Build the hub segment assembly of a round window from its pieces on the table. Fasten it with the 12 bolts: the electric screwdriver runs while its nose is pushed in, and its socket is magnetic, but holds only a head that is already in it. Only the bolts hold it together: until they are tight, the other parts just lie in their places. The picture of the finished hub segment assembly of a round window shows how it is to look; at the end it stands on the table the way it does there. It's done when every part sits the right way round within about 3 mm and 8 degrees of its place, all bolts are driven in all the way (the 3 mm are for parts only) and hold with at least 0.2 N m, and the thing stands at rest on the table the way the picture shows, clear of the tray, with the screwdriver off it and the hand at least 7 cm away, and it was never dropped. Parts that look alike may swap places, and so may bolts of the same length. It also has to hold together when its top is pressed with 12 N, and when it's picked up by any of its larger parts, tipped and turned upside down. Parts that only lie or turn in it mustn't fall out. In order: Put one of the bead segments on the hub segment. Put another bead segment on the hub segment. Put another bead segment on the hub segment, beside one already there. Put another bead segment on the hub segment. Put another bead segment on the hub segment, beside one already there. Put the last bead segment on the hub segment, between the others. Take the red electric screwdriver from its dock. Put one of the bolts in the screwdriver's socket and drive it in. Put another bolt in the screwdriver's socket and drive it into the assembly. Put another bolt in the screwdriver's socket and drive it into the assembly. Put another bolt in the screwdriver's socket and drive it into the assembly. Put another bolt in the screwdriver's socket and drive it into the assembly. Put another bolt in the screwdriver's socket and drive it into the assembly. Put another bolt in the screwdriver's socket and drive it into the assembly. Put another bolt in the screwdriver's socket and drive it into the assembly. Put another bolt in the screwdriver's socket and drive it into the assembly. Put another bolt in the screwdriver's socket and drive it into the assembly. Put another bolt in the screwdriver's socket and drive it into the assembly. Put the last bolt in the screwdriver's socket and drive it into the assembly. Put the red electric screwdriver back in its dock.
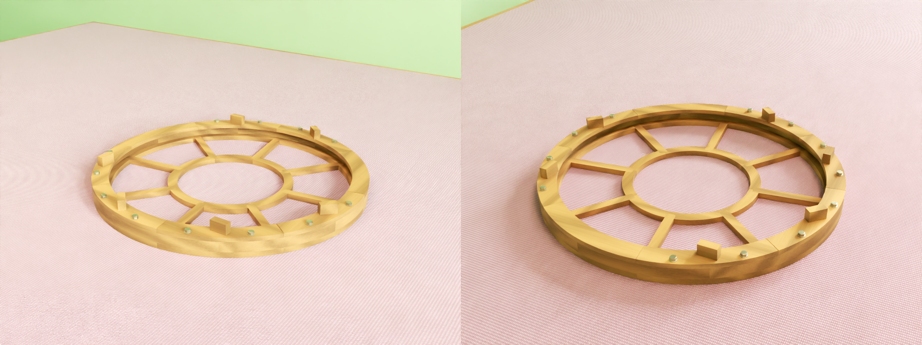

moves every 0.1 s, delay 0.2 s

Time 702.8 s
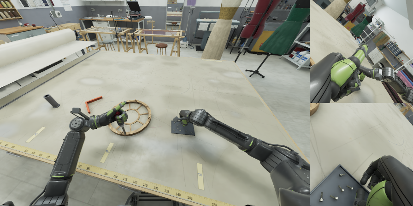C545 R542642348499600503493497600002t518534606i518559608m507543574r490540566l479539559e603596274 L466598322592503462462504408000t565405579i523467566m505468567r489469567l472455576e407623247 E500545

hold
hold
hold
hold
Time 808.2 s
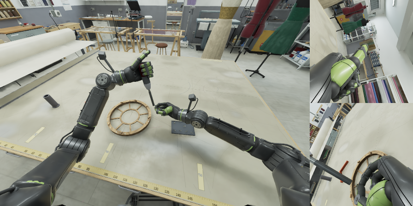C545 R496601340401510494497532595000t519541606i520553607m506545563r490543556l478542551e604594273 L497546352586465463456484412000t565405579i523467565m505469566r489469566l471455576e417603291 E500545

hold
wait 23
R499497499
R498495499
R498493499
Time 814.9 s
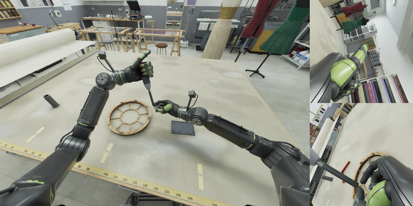C545 R495598341401510494497532595003t518534606i519560607m506544569r490541561l479539556e603593275 L497546352586465463455484412000t565405579i523467565m505469566r489469566l471455576e417602291 E500545

R518503498r500500502l500500502
R518502498
R512501498r500500502
hold
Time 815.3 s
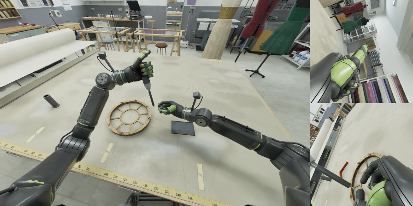C545 R501599341401510494497532595003t517534607i519561607m507544574r490541565l479539559e607590273 L497546352586465463455484412000t565405579i523467565m505469566r489469566l471455576e417602291 E500545

R499499499
hold
Rr500499500
hold
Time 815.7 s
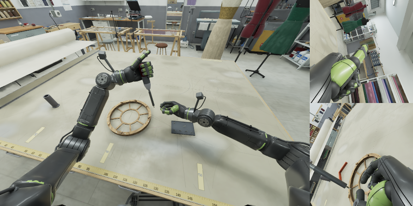C545 R504600341401510494497532595003t517534607i519561607m507544574r490541566l479539559e610587272 L497546352586465463455484412000t565405579i523467565m505469566r489469566l471455576e417602291 E500545

hold
hold
hold
hold
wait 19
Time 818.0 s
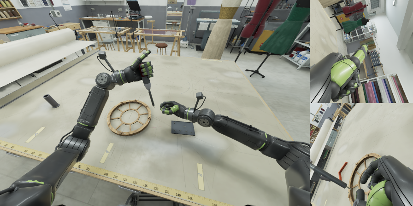C545 R504600341401510494497532595003t517534607i519561607m507544574r490540566l479539559e610587272 L497546352586465463455484412000t565405579i523467565m505469566r489469566l471455576e417602291 E500545

hold
hold
hold
hold
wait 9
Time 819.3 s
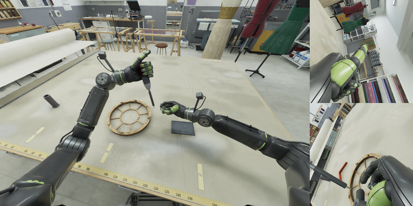C545 R504600341401510494497532595003t517534607i519561607m507544574r490540566l479539559e610587272 L497546352586465463455484412000t565405579i523467565m505469566r489469566l471455576e417602291 E500545

hold
hold
hold
hold
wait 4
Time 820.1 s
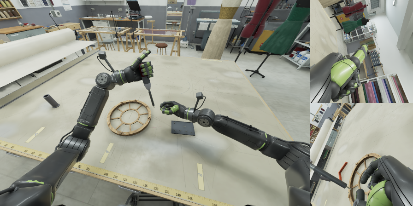C545 R504600341401510494497532595003t517534607i519561607m507544574r490540566l479539559e610587272 L497546352586465463455484412000t565405579i523467565m505469566r489469566l471455576e417602291 E500545

hold
hold
hold
hold
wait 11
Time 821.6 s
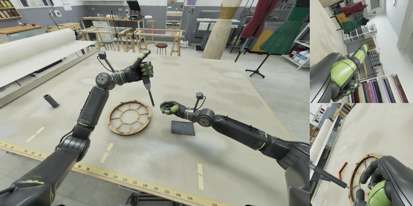C545 R504600341401510494497532595003t517534607i519561607m507544574r490540566l479539559e610587272 L497546352586465463455484412000t565405579i523467565m505469566r489469566l471455576e417602291 E500545

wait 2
Rt500499500i499501501
R501501499500496498500 L500503500502499502500
R503503501501492495500 L502510501504499503500
R505504504503489493500 L504518503506499505500
R507506503505483490500 L507526505510499508500
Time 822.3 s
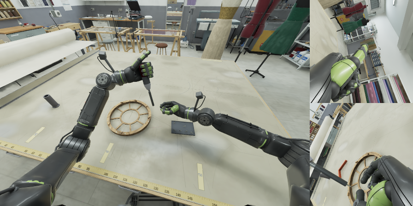C545 R504600341401512490494532594005t517533607i518561608m507544574r490540566l479539559e610584273 L497547352587467463456485411000t565405579i523467565m505469566r489469566l471455576e417602291 E500545

R510507503507478488500 L508532507512499509500
R511508504508475487500 L508533506510499509500
R511508504510473488500 L507530505508498508500
R511509503511473488500 L505528504507498506500
